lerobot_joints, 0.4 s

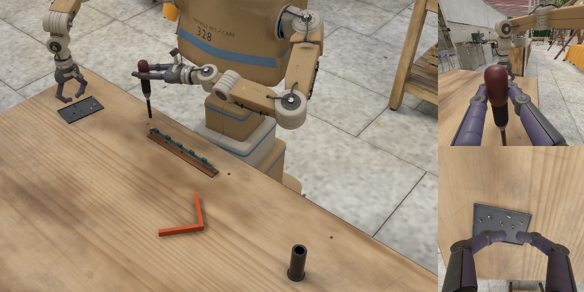R joints 105 52 -114 83 -76 11 129, 421 -428 75, 0 3 -100, 99 -14 0, 14, tips 0 -15 130, 0 15 130. L joints 69 22 -82 117 -10 -14 162, 338 -136 269, 14 -98 -11, -99 -14 3, 18, tips 0 -6 151, 0 -40 157. Torso joints 436. Base. Camera 1352 844 1178, -61 -42 -67, -56 83 -1
{"right_j1.pos": 105.1, "right_j2.pos": 52.1, "right_j3.pos": -114.2, "right_j4.pos": 83.5, "right_j5.pos": -75.6, "right_j6.pos": 11.0, "right_j7.pos": 129.1, "right_grip.pos": 11, "right_thumb_x.pos": 0.0, "right_thumb_y.pos": -15.3, "right_thumb_z.pos": 130.1, "right_index_x.pos": 0.0, "right_index_y.pos": 15.2, "right_index_z.pos": 130.4, "left_j1.pos": 68.6, "left_j2.pos": 22.5, "left_j3.pos": -82.4, "left_j4.pos": 116.9, "left_j5.pos": -10.3, "left_j6.pos": -13.9, "left_j7.pos": 162.0, "left_grip.pos": 14, "left_thumb_x.pos": 0.0, "left_thumb_y.pos": -5.7, "left_thumb_z.pos": 151.2, "left_index_x.pos": 0.0, "left_index_y.pos": -40.0, "left_index_z.pos": 156.7, "t1.pos": 436.4, "forward.pos": 0.0, "left.pos": 0.0, "turn_left.pos": 0.0}

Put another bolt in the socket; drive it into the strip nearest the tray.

{"right_j1.pos": 98.7, "right_j2.pos": 50.3, "right_j3.pos": -116.6, "right_j4.pos": 76.7, "right_j5.pos": -69.6, "right_j6.pos": 9.1, "right_j7.pos": 125.0, "right_grip.pos": 11, "right_thumb_x.pos": 0.0, "right_thumb_y.pos": -15.3, "right_thumb_z.pos": 130.1, "right_index_x.pos": 0.0, "right_index_y.pos": 14.8, "right_index_z.pos": 130.5, "left_j1.pos": 67.9, "left_j2.pos": 22.5, "left_j3.pos": -82.8, "left_j4.pos": 116.5, "left_j5.pos": -9.7, "left_j6.pos": -13.6, "left_j7.pos": 160.9, "left_grip.pos": 2, "left_thumb_x.pos": 2.0, "left_thumb_y.pos": -56.6, "left_thumb_z.pos": 110.9, "left_index_x.pos": -2.0, "left_index_y.pos": 27.9, "left_index_z.pos": 137.7, "t1.pos": 443.3, "forward.pos": 0.0, "left.pos": 0.0, "turn_left.pos": 0.0}
